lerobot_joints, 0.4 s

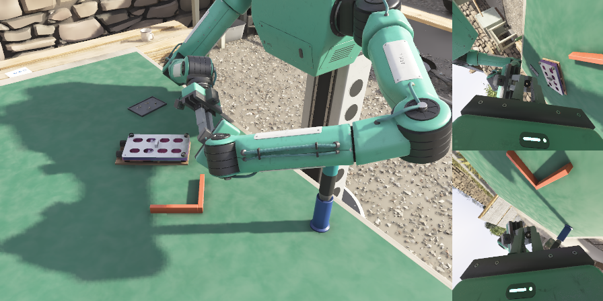R joints 36 19 -57 119 -146 52 140, 503 127 924, 41 82 -41, -71 0 -70, 14. L joints 76 54 -94 98 149 -68 -45, 501 153 925, -41 -82 -40, 70 0 -71, 15. Torso joints 602. Base. Camera 975 887 1527, -46 -66 -59, -82 57 0
{"right_j1.pos": 35.6, "right_j2.pos": 18.7, "right_j3.pos": -57.2, "right_j4.pos": 118.5, "right_j5.pos": -145.8, "right_j6.pos": 51.5, "right_j7.pos": 140.0, "right_grip.pos": 13, "left_j1.pos": 76.3, "left_j2.pos": 54.0, "left_j3.pos": -93.9, "left_j4.pos": 97.6, "left_j5.pos": 149.3, "left_j6.pos": -67.5, "left_j7.pos": -45.0, "left_grip.pos": 13, "t1.pos": 601.6, "forward.pos": 0.0, "left.pos": 0.0, "turn_left.pos": 0.0}

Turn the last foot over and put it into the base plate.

{"right_j1.pos": 35.6, "right_j2.pos": 18.7, "right_j3.pos": -57.1, "right_j4.pos": 118.5, "right_j5.pos": -145.8, "right_j6.pos": 51.5, "right_j7.pos": 140.1, "right_grip.pos": 9, "left_j1.pos": 76.3, "left_j2.pos": 54.0, "left_j3.pos": -93.9, "left_j4.pos": 97.4, "left_j5.pos": 149.4, "left_j6.pos": -67.6, "left_j7.pos": -45.0, "left_grip.pos": 25, "t1.pos": 601.6, "forward.pos": 0.0, "left.pos": 0.0, "turn_left.pos": 0.0}
